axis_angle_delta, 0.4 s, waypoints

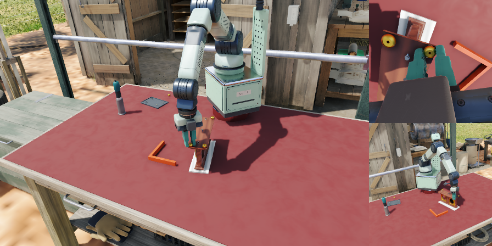R 353 383 141, 0 0 -100, 100 0 0, 17. Camera 602 1271 760, -22 -84 -50, -95 29 -7

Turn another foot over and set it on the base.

gripper: 3.2
